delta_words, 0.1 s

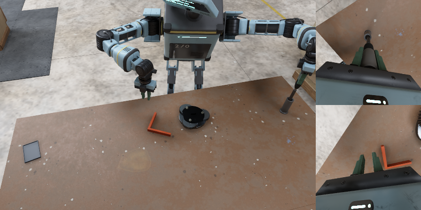R -73 965 970, 0 100 0, 94 0 -35, 23. L 734 832 958, 0 100 -1, -42 0 -91, 31. Base. Camera 1078, -1 73 69, 100 1 0

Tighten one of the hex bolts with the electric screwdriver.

R up 1 tipaway 0 L left 29 up 15 near 4 tipaway 0 close 12 B500500500
